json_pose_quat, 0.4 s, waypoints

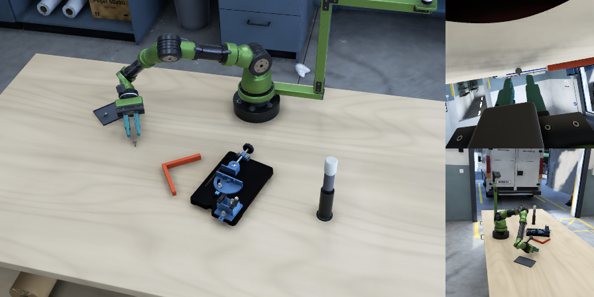R 248 -381 32, 81 37 -45, -41 91 0, 23. Camera 1487 334 1287, -68 -22 -70, -26 97 -5
{"arm": {"position": [0.248, -0.381, 0.032], "rotation": [0.514, -0.180, 0.831, 0.112], "gripper": 0.023}}

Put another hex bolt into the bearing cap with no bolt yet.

{"arm": {"position": [0.258, -0.376, 0.024], "rotation": [0.514, -0.184, 0.830, 0.114], "gripper": 0.016}}
